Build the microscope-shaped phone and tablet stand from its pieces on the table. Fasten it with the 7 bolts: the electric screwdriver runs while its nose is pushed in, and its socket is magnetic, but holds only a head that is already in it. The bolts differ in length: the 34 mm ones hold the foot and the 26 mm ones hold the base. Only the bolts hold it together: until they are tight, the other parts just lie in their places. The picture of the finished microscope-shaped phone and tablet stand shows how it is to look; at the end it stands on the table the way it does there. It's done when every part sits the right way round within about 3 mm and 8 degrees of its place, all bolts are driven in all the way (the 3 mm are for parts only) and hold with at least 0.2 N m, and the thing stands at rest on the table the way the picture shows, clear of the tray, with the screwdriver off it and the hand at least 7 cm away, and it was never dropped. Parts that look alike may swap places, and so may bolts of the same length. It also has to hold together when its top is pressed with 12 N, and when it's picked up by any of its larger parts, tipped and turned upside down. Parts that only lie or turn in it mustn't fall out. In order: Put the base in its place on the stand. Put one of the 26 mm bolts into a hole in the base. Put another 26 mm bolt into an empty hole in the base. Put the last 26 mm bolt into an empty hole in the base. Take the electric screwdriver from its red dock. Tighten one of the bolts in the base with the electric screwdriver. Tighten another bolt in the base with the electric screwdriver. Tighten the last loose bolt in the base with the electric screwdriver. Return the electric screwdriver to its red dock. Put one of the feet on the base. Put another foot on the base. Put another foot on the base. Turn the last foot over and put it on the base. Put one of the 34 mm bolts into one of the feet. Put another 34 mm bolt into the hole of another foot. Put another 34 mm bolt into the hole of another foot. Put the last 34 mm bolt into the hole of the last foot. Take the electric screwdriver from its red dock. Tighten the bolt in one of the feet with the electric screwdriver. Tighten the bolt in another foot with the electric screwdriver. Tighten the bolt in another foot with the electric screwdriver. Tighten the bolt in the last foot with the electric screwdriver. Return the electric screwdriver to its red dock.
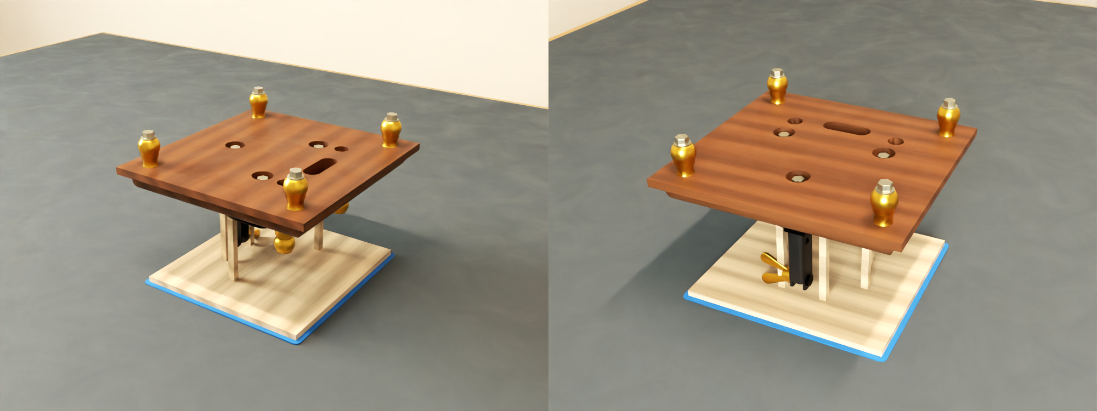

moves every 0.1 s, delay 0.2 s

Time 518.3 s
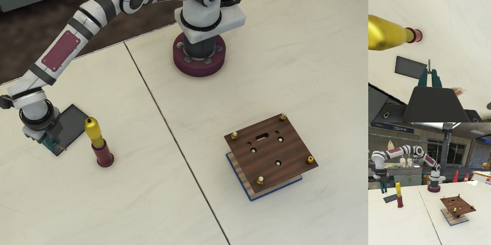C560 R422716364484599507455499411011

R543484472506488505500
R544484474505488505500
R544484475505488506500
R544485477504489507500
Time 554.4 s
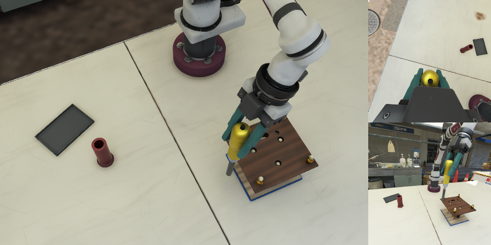C560 R526665337472594483445499583035

R525517503
R515517503
R507515501
R503511500
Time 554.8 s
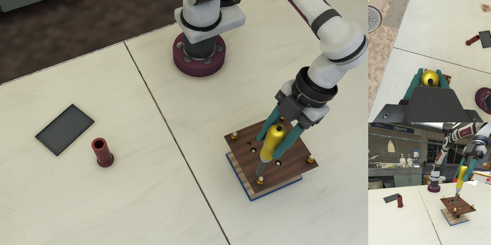C560 R542671339472594482445499583035

R501506499
hold
hold
hold
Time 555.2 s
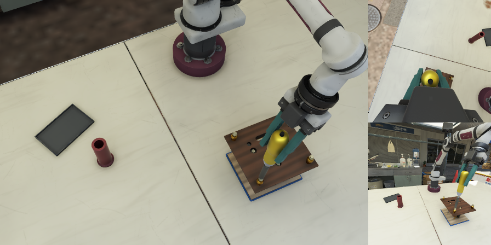C560 R543676339472594483445499583035

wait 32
R500501500
R499503500
R499505500
R500505501
R500504501
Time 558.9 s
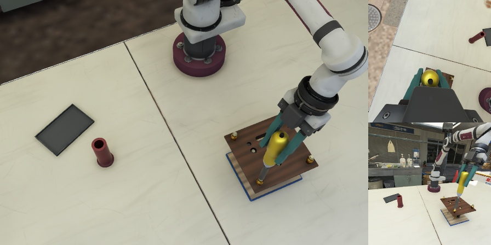C560 R543676339472594482445499583035

R500505500
hold
hold
R500503500
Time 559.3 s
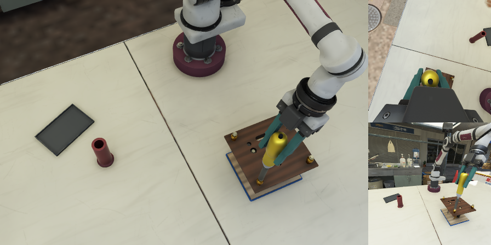C560 R543678339472594482445500583035

hold
R500504500
hold
hold
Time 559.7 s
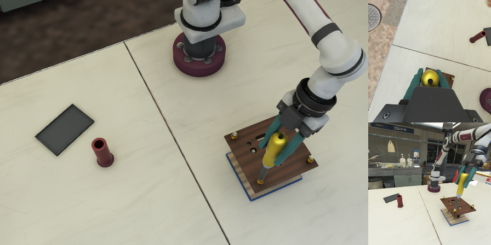C560 R543678339473595482445500583035

R499503500
hold
hold
R500503499
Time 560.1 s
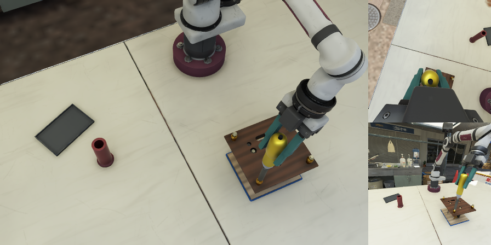C560 R543679339473595483445499583035

hold
hold
R500503499
R500504499
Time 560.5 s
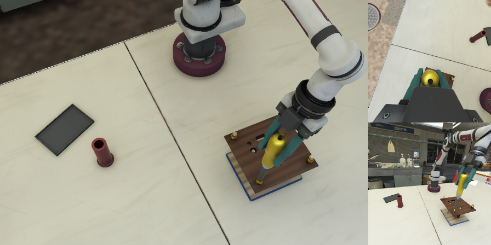C560 R543679339472595483445499583035

hold
hold
hold
hold
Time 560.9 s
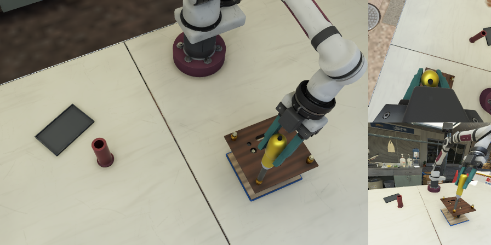C560 R543679339472594483445499583035

hold
R500504500
hold
hold
